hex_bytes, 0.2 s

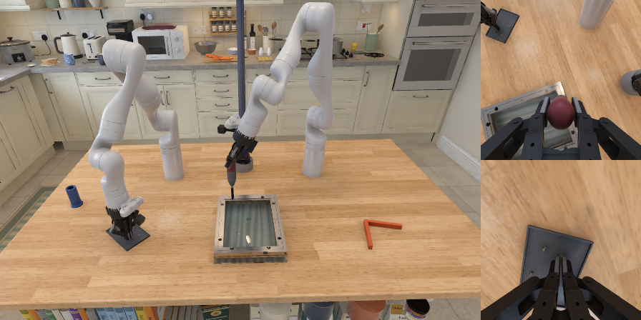R -417 770 772, 0 100 0, -44 0 -90, 2. L -44 573 946, -41 90 14, 32 0 95, 34. Camera 798, -1 52 86, 100 2 0

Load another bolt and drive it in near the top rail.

800800800800800800FFF7EF801829800800800FE8
